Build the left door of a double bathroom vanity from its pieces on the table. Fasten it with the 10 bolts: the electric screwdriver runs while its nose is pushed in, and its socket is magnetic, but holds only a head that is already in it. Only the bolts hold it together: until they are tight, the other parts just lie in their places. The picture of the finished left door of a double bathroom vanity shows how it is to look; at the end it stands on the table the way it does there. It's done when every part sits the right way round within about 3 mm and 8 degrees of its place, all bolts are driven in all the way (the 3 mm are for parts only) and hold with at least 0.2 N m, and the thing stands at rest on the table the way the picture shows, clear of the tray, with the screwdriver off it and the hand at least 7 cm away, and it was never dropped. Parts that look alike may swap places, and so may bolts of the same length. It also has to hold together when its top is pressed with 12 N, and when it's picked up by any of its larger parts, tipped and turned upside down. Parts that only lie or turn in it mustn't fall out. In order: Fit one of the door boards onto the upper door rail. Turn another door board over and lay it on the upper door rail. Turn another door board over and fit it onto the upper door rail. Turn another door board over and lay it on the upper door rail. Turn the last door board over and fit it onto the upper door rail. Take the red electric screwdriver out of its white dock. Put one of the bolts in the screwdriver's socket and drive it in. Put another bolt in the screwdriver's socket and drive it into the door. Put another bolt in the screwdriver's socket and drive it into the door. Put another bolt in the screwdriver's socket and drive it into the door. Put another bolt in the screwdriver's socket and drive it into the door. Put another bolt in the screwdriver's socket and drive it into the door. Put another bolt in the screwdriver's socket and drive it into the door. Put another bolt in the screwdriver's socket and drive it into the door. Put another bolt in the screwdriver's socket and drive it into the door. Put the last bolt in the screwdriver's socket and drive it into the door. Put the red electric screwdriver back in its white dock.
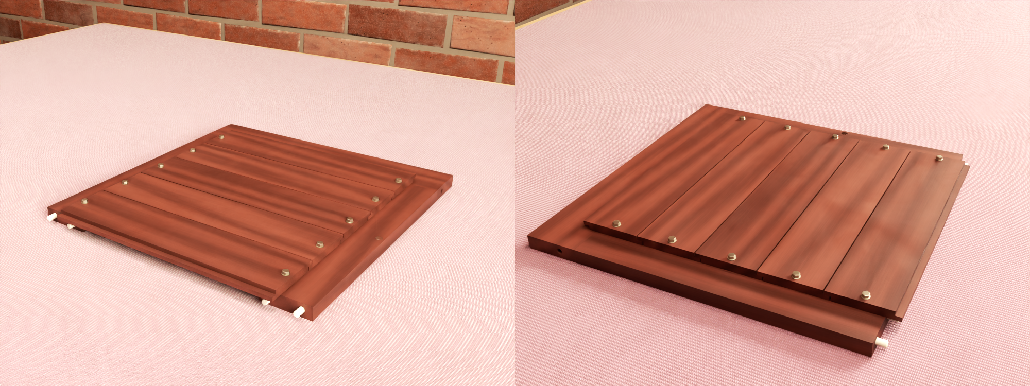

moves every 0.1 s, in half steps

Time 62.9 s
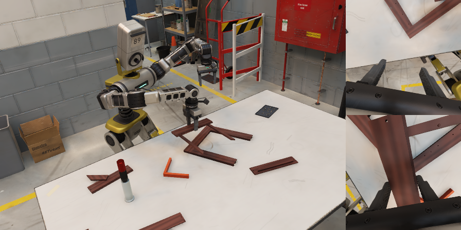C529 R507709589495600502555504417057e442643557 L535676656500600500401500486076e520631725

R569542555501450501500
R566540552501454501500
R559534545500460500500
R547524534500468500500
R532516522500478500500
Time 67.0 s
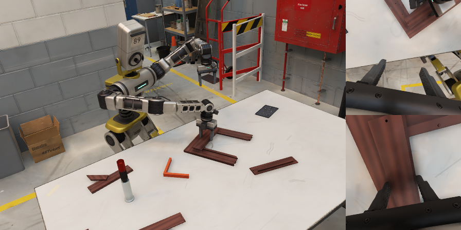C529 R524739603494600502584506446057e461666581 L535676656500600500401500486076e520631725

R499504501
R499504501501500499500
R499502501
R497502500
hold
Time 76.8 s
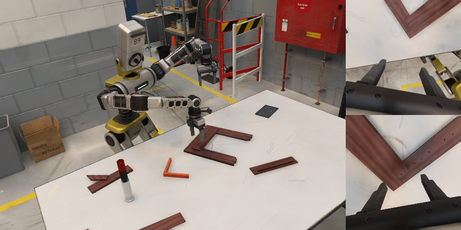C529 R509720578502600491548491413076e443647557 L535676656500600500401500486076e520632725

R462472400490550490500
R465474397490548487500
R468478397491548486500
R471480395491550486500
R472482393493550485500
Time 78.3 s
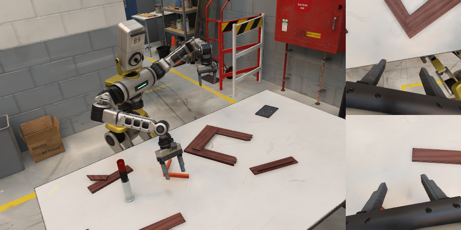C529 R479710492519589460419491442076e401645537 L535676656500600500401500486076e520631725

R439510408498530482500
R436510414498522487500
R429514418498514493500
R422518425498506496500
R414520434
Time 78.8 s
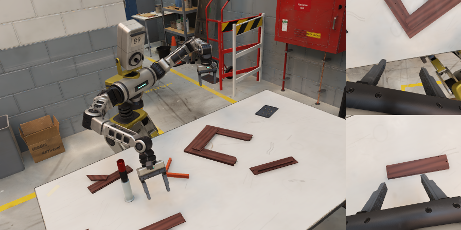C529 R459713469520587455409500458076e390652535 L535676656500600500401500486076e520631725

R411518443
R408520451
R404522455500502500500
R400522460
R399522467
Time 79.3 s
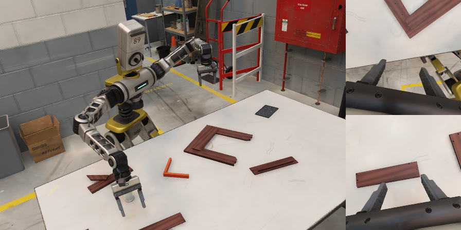C529 R433719456521587455409500458076e378657536 L535676656500600500401500486076e520631725

R396522473
R396522478
R394524487
R392526491
R395524494
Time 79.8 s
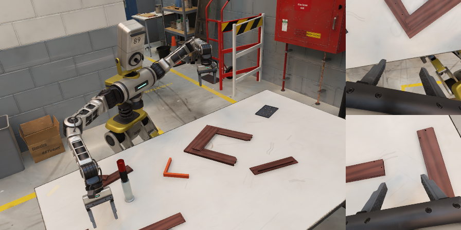C529 R404726451521587455409500458076e363661540 L535676656500600500401500486076e520631725

R398522497
R405520498
R419516498
R443510498
R467508499
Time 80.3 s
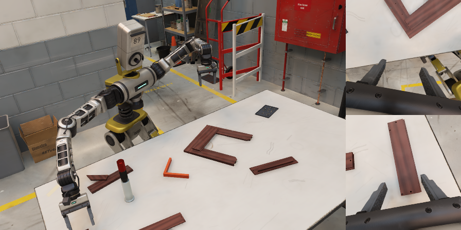C529 R381730450521587455409500458076e355664543 L535676656500600500401500486076e520631725

R484504499
hold
hold
hold
hold
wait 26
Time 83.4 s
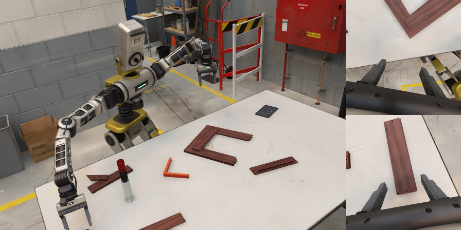C529 R379731450521587455409500458076e355664544 L535676656500600500401500486076e520631725

R500504500
R500514500
R500526500
R500538500
R500542500
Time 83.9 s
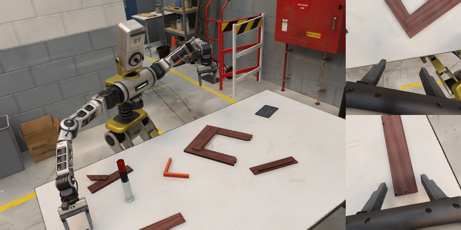C529 R379737450521587455409500458076e357665542 L535676656500600500401500486076e520631725

R500534500
R499522499
R501512499
hold
R500502500
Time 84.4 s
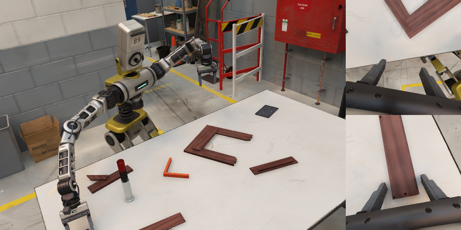C529 R379742450521587455409500458076e360667541 L535676656500600500401500486076e520631725

R500500500500500500460
R500500500500500500460
R500500500500500500460
R500500500500500500490
R500500500500500500490
R500500500500500500490
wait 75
L500500500500500500504
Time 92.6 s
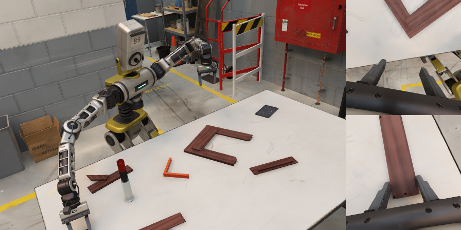C529 R379742450521587455409500458057e360667541 L535676656500600500401500486076e520631725

R499494501 L499502499499502501500
R500484503 L498504496494504503500
R504472501 L496506490492506506500
R511462503501502499500 L494508486489508509500
R530456506507502496500 L494510480485510510500
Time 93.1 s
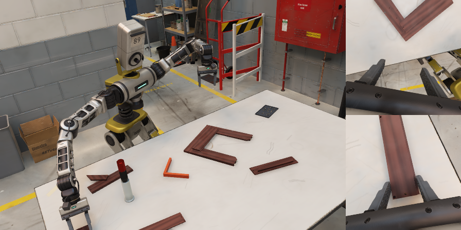C529 R381735451521587456409501459057e358665542 L534677653494600493401494491080e520633726

R550456512510504493500 L495510479480510512500
R574460518514508491500 L494510478482512513500
R591462521518508490500 L492512479482512513500
R600464523520508488500 L492512479482512513500
R600464526520510488500 L492510479480512512500
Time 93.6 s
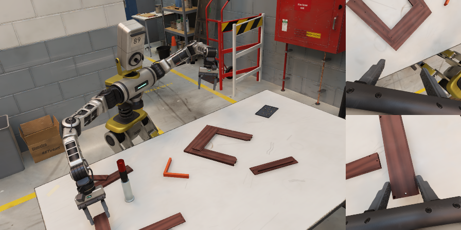C529 R404724456526591468407515467057e362662540 L532680647481596478402481505080e522638728

R601464525520510488500 L491510478480510512500
R602464523521508487500e556482482 L492512479482510510500
R601464525521508487500 L492512479482510510500
R597462529520510488500 L492510479479510510500
R593462539521510490500 L492510479479510510500
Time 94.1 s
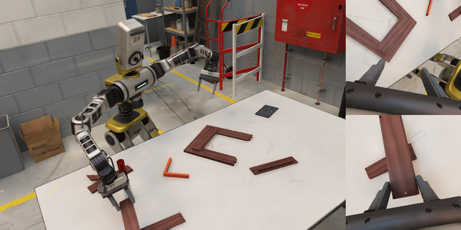C529 R431714463534592483407531481057e376658536 L530683641468587463405473519080e523642729

R590460548524510490500 L494508478479510508500
R588462556525512491500 L494508478479510508500
R588462562527512492500 L492510479479510510500
R585462565527510492500e540480499 L491510480479510510500
R582462565528510491500 L494508480479510508500e503518500
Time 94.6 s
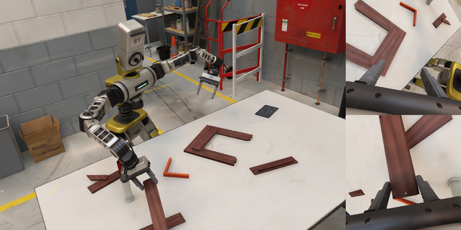C529 R455704479541591502409541500057e387654535 L528686635457576451410470533080e524648729

R581460563528512491500 L494508480479508508500
R581462566528510494500 L492508479479508508500
R572466572528510497500 L494510480478508509500
R565466579528510497500 L495508479476508508500
R557466588528510497500 L494508480478506506500
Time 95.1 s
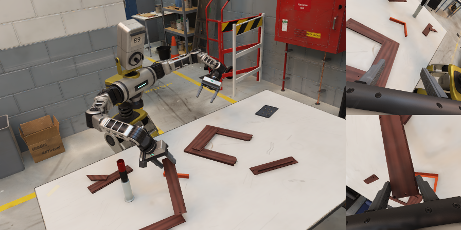C529 R475694499546586522412542521057e396650535 L526688629447560440416473546080e525653728

R554468594530510498500 L494506480478506506500
R552468594530510498500 L494506480478506506500
R547468595530510498500 L494508480476506508500
R545468598530508498500 L494508480476506508500
R543470599530508501500 L494508480476506505500
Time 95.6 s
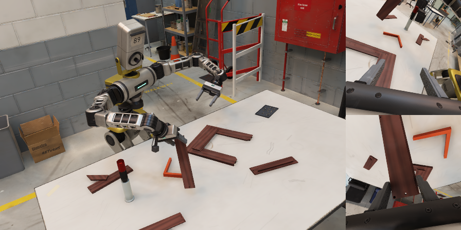C529 R489685525550577540415535540057e396648535 L524690624440543432420478557080e527659727

R539474598528508502500 L492508479476504505500
R532474600528506502500 L494508480478504506500
R522474604528506502500 L495506482478504506500
R514476607527506504500 L495506482476502505500
R509476609526504502500e494490503 L497508483476502505500
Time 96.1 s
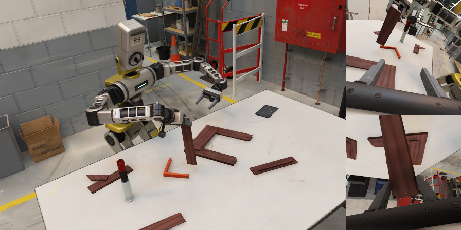C529 R496679554551565556417520553057e397648536 L523692619436524427423488563080e528666724

R509478609526504502500 L497508483475502506500e504524484
R511478610526504505500 L495508482475502506500
R511478604526504505500 L492508479476502505500
R511482593523504505500 L488508475480502503500
R507486579520502502500 L480504469485502505500
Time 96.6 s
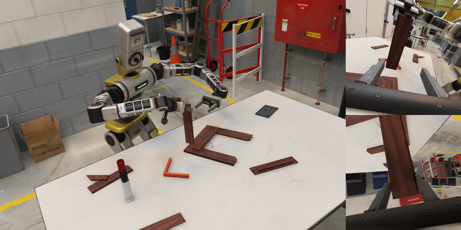C529 R499673582551554567419504559057e399645536 L520694613434504425425498566080e529674718

R504490554513502501500 L469504462489500503500
R502494530509502503500 L462502456493500502500
R502496513504500501500 L461500454
L465500458
L477500469
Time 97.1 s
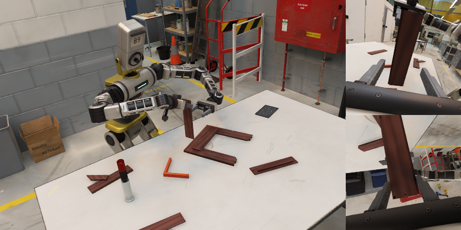C529 R500672588551550570419500559057e401645537 L511695601433500426426500567080e529678711

L487500482e504496487
L493500493
L499500499
hold
hold
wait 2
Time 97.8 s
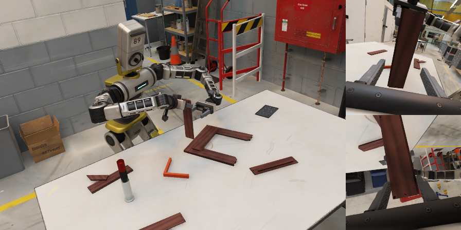C529 R500672588551550570419500559057e401645537 L510695600433500425425500567080e530678709

R497500497500502500500 L498500496 B499500491
R487500488500506500500 L490500485500504500500 B498500474
R472500471501510499500 L475500468500510500500 B496500457
R462500461501512499500 L468498458500514500500 B495500446
R465498470500510500500 L471498464500512500500 B494500442
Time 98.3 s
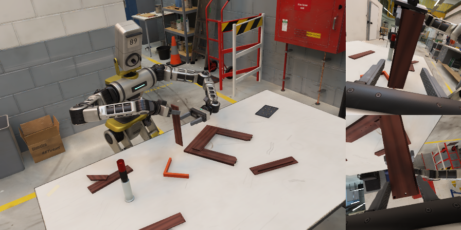C529 R481672573565549557434500575057e377646540 L493695582419500441441500581080e533679689

R480498483499506501500 L480500481 B495500446
R499500499 L499502499 B496501458
R520502514500494500500 L519502515500494500500 B498501476
R537500525500488500500 L535500528500490500500 B498500489
R536500523500490500500 L532500528500490500500 B496500488
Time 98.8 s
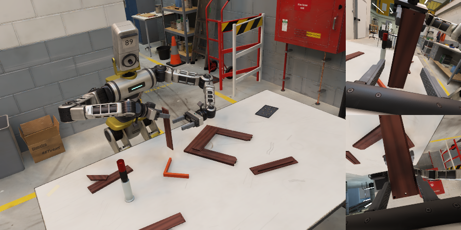C529 R473672569569550552440500580057e362646547 L486695577415500448448500585080e535679675

R513498510 L512500511 B491500474
R484498490501504499500 L486498489500504500500e497494483 B485500458
R464500480500510500500 L466498475500510500500 B481501446
R459500480500510500500 L463498475499510499500 B478501437
R466500487500508500500 L470502482500508500500 B476501431
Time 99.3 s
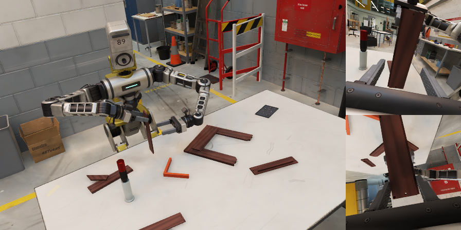C529 R443672565580550534461500592057e335646565 L457695570405500470470500595080e529679658

R473498491500506500500 L476500488500506500500 B475502429
R486498497500504500500 L486500495500504500500 B476502432
R501500501 L500498500 B478501437
R513502501500498500500 L511500503500498500500 B481501446
R521500501500494500500 L521500504500494500500 B485501457
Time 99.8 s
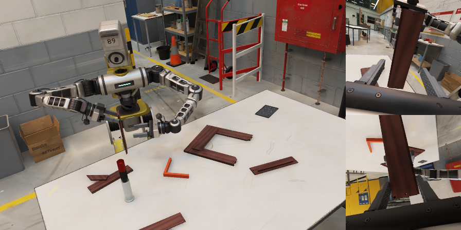C529 R411672571586550513485500599057e304647600 L426695572400500495495500600080e515679637

R535500503500492500500 L534500508500490500500 B490501471
R544500503500490500500 L543500510500488500500 B495500485
R547500503500488500500 L548502510500488500500
R540500505500490500500 L541502509500490500500
R528500505500494500500 L527500506500494500500e519490521
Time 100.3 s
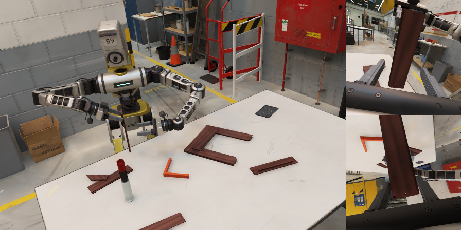C529 R417672573585550517480500598057e308646601 L432695575401500489489500599080e519679643

R514498503500496500500 L513498504
L504498501500498500500
L501500501
hold
hold
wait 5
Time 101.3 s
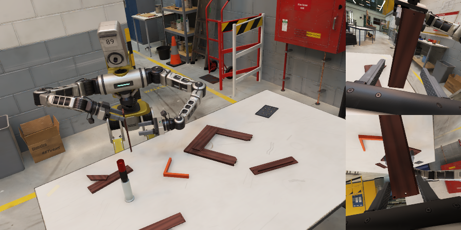C529 R418672574585550518479500598057e309646600 L433695576401500488488500599080e521678645

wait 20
L497500500
L489498497
L476498496
L460498492
L450498491
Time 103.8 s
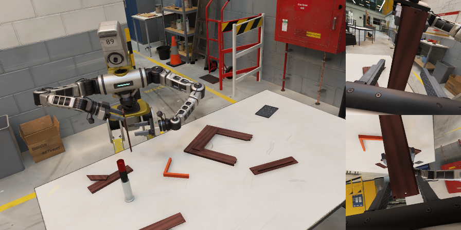C529 R418672574585550518479500598057e309646600 L426694575401500488488500599080e519678642

L453500491
L463500495
L473500496
L480500498
L486500497
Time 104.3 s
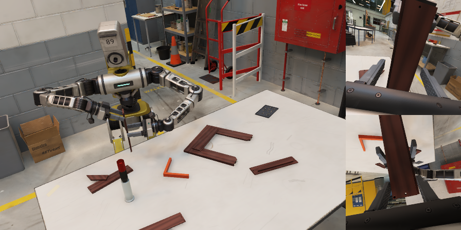C529 R418672574585550518479500598057e309646600 L418694574401500488488500599080e515680638

L493500499
hold
L500500500499500501460
L500500500499500501460
L500500500500500500460
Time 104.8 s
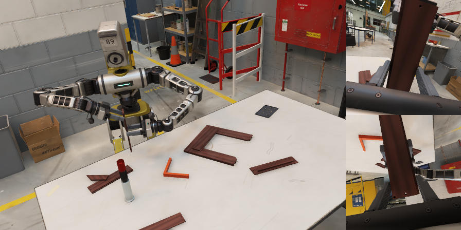C529 R418672574585550518479500598057e309646600 L417694573401500488488501599056e514681637

L500500500500500500490
L500500500500500500490
L500500500500500500490
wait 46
R500500500500500500523
hold
hold
hold
hold
hold
hold
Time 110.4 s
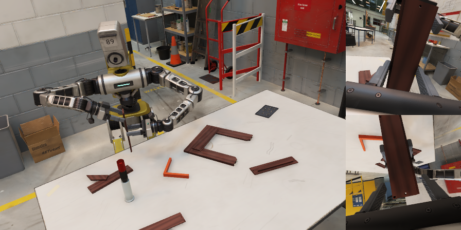C529 R418672574585550518479500598080e309646600 L417694573401500488488501599057e514681637

R496498499
R489494497
R474484495
R463478492500500500496
R457486487499498504500 L509500503503500497500
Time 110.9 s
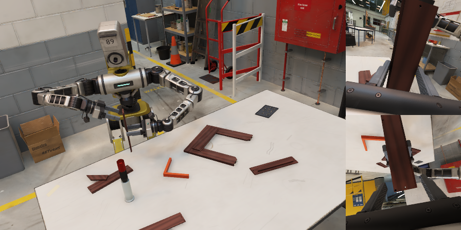C529 R412669572584550518479500598076e306646603 L418694574401500488488500599057e514681637

R457500481493496510500 L520502505507500493500
R467528477488494519500 L543504510512500487500e523458516
R478558474484492529500 L561506517518500478500
R491584469480490536500 L582510518525500471500
R496600463475488540500 L598512519529500467500
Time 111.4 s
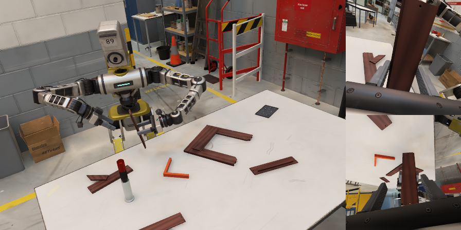C529 R405683565568572515470508595076e309644601 L434696577403521489486486598057e521669643

R499604463475486543500 L607512519530498465500
R498602465477484544500 L609512522529496464500
R498602465480484544500 L609516524529496464500e515450536
R498600462480484544500e580496471 L609520522529494464500
R496600460483482544500 L608520520527490463500
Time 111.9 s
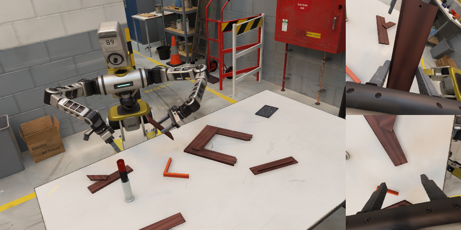C529 R404711554531595507452510587076e327643592 L464700583416554494473467590057e527655653

R495596462483482544500 L609518522527490463500
R495590468485484541500 L609524522527488463500
R498576470487486534500 L608528523523486461500
R500554480491488524500 L607530525522486460500
R501534487496492516500 L605528523522486463500
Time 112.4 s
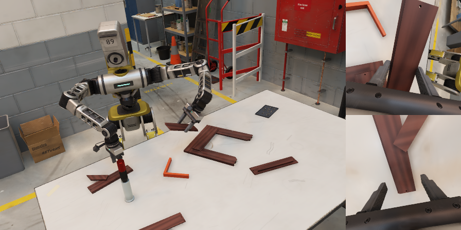C529 R403731547499600499438501579076e349649587 L493707589441581500449462577057e528649660

R500516492 L605528523520484461500e504504510
R500506497499500501500 L608530523519482460500
L609532522516482460500
L609530519515480461500e502506504
L599528518512482464500
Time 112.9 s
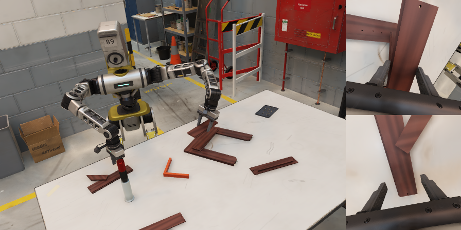C529 R403732546497600498438500578076e351650587 L523715595472596506425474560057e529650662

L587526516509486470500
L563518513508490477500
L538512506505494486500
L518506501503496491500
hold
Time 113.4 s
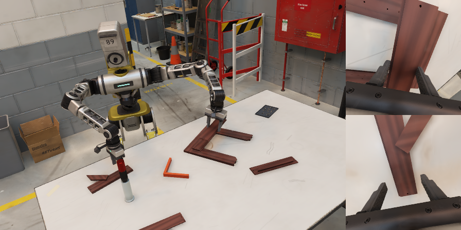C529 R404732546498600498438500578076e351650587 L535719597486599510417483553057e529651661

hold
hold
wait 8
L500504500
L500516500
L499536499
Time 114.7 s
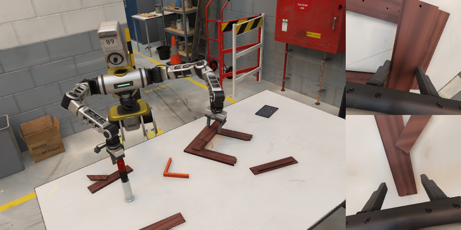C529 R404732546498600498438500578076e351650587 L535722597486599510417483553057e529652661

L500558497
L499566499
L499560499
L500546500
L500528500
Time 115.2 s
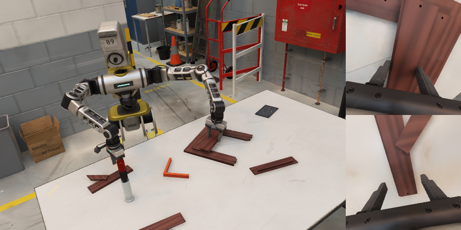C529 R404732546498600498438500578076e351650587 L534737597486599510417483553057e529657658

L500514500
hold
L500504500
L500506500
L501506499
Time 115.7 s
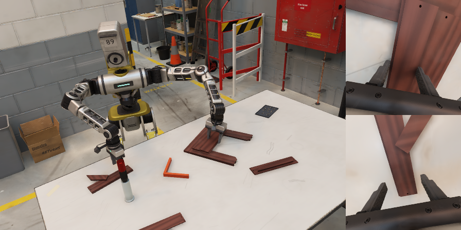C529 R404732546498600498438500578076e351650587 L534739597486599509417483553057e529658657

L501504499
L500504500
hold
L500502500500500500500
hold
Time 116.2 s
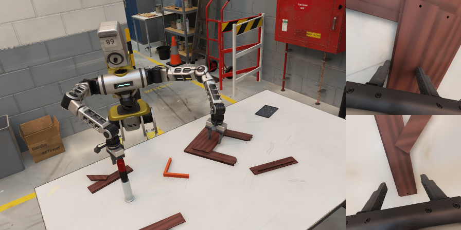C529 R404732546498600498438500578076e351650587 L535739596486599509417484554057e529658657

hold
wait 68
L500502500500500500515
R500510500 L500502500500500500511
R500524500
R500538500
